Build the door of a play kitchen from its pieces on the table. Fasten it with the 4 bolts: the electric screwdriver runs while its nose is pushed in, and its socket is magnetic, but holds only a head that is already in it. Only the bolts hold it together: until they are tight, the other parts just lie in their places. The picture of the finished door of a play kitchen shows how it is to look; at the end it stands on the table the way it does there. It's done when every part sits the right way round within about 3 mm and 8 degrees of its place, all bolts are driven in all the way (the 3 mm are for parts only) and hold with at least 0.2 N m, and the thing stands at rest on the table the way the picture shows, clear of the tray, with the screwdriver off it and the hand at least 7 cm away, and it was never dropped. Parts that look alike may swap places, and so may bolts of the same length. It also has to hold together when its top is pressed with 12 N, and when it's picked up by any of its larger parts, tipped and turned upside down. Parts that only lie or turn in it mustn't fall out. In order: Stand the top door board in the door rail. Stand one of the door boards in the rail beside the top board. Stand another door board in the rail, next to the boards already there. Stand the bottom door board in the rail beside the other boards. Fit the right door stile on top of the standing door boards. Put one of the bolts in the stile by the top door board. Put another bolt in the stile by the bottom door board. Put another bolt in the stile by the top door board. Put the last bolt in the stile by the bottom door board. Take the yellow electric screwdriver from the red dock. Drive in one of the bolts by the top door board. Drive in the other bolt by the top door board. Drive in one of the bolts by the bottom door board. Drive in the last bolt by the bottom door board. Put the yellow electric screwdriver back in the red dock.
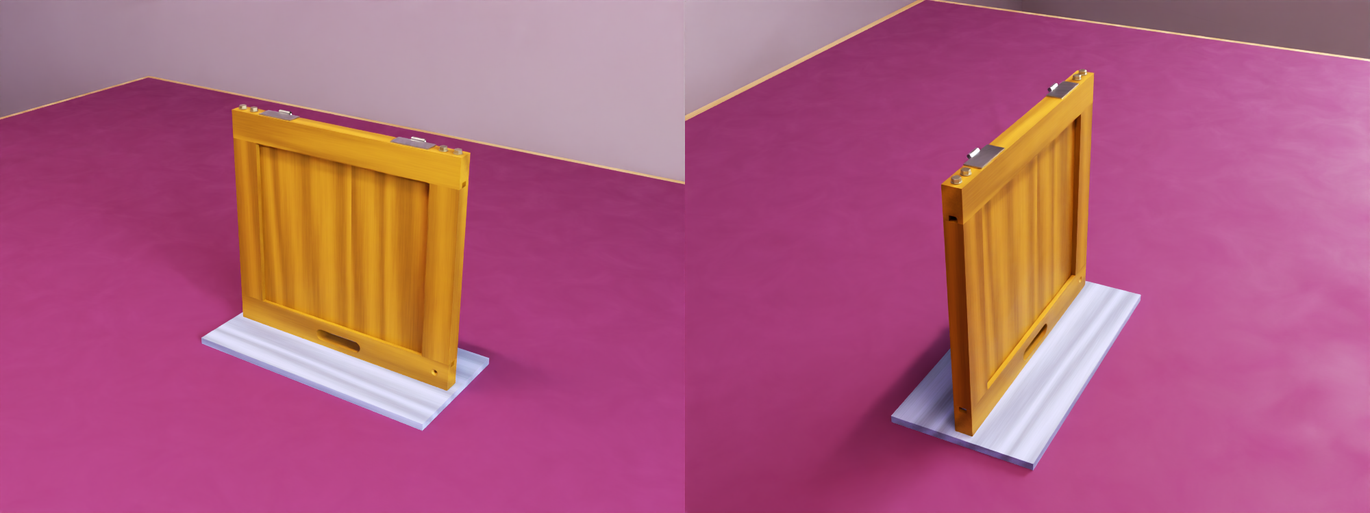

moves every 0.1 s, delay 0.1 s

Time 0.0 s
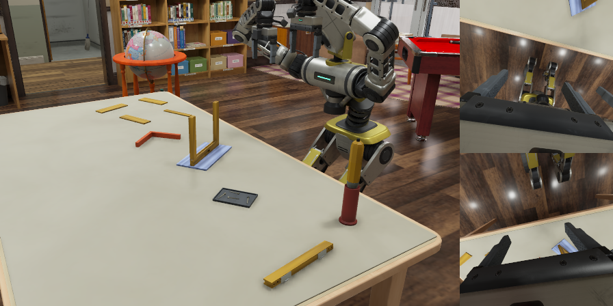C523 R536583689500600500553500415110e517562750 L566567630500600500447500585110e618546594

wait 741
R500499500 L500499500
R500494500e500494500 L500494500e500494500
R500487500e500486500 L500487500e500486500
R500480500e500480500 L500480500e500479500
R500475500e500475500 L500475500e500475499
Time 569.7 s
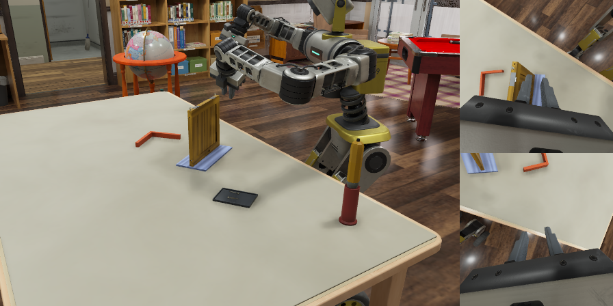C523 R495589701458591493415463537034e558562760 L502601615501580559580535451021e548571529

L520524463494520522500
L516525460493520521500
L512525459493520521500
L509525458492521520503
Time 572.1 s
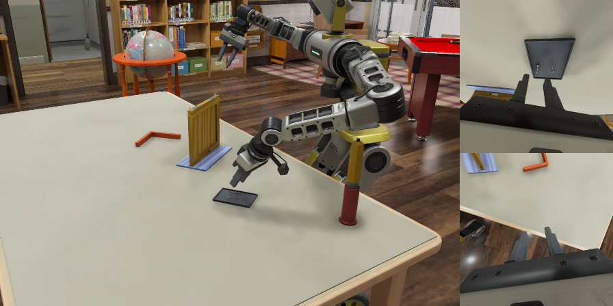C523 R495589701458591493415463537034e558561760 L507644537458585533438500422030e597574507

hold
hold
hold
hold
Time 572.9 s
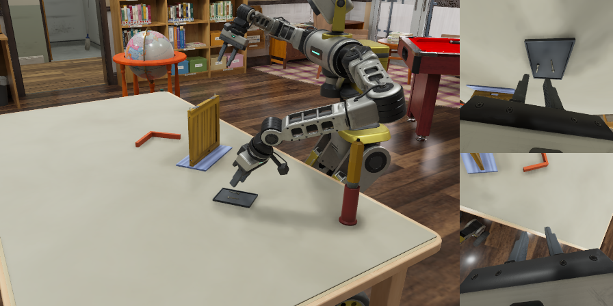C523 R495589701458591493415463537034e558561760 L507644537458585533438500422030e597574507

hold
hold
hold
hold
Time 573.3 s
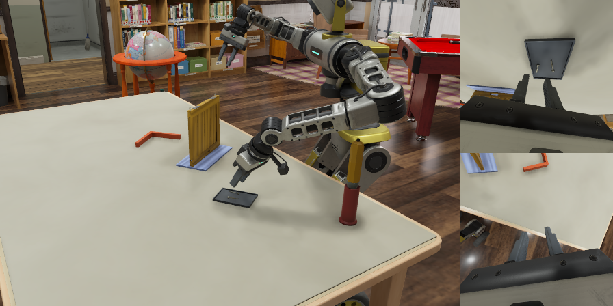C523 R495589701458591493415463537034e558561760 L507644537458585533438500422030e597574507

hold
hold
hold
hold
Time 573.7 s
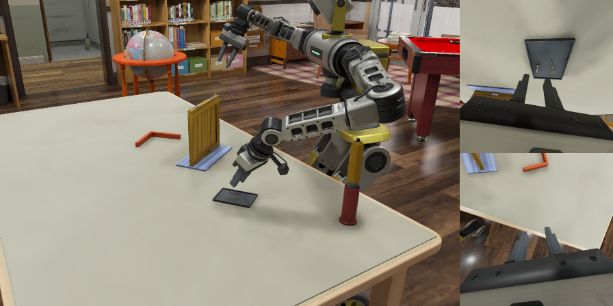C523 R495589701458591493415463537034e558561760 L507644537458585533438500422030e597574507

hold
hold
hold
hold
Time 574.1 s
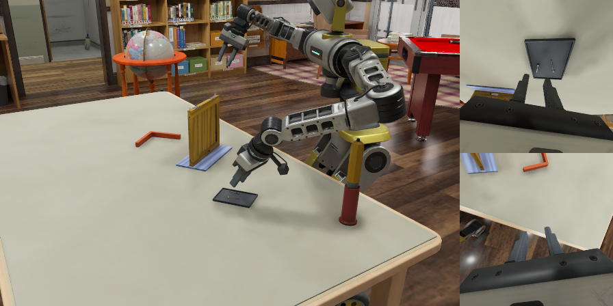C523 R495589701458591493415463537034e558561760 L507644537458585533438500422030e597574507

hold
hold
hold
hold
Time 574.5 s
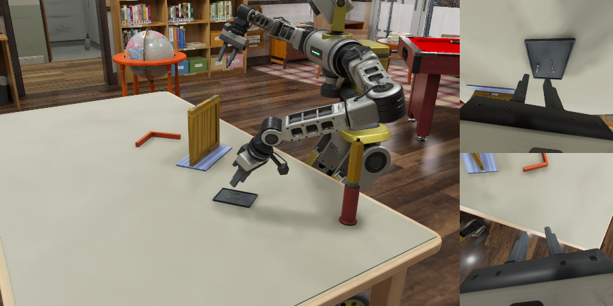C523 R495589701458591493415463537034e558561760 L507644537458585533438500422030e597574507

hold
hold
hold
hold
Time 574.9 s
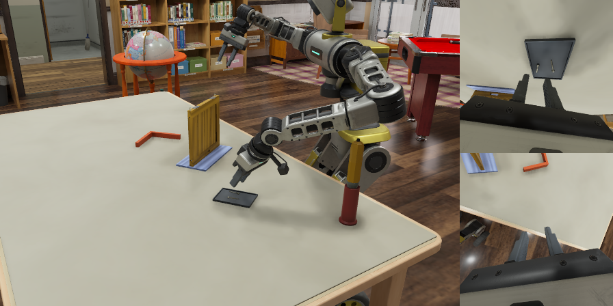C523 R495589701458591493415463537034e558561760 L507644537458585533438500422030e597574507

hold
hold
hold
hold
